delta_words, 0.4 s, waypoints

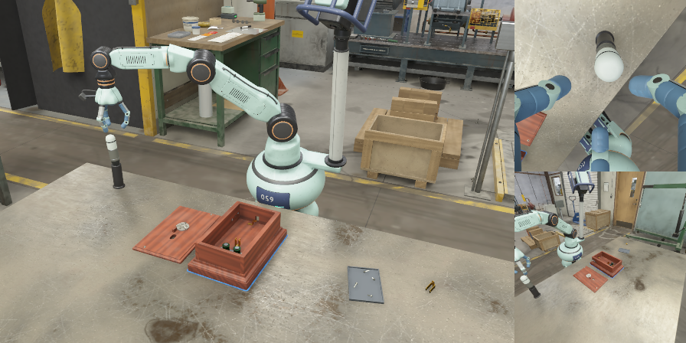R -536 639 1629, 1 100 0, 37 0 93, 61, tips 0 -39 147, 33 19 147, -34 19 147. Base. Camera 907, 1 45 89, 100 -2 0

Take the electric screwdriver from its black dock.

R left 10 down 4 away 9 cw 2 open 1t500500500i500500500m500500500 B500500500
